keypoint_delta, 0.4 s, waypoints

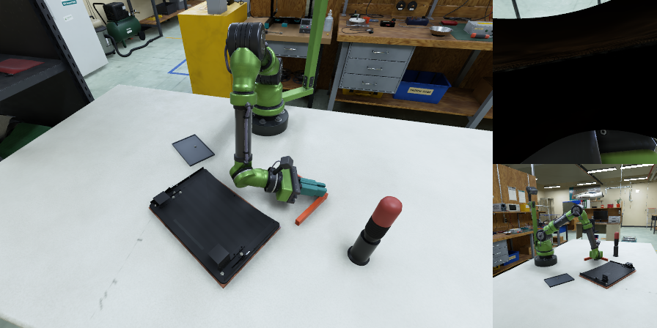R 191 505 425, 96 27 -3, 3 0 100, 7. Camera 542, -2 69 73, 100 2 0

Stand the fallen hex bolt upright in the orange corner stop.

R504499500501501495501501504
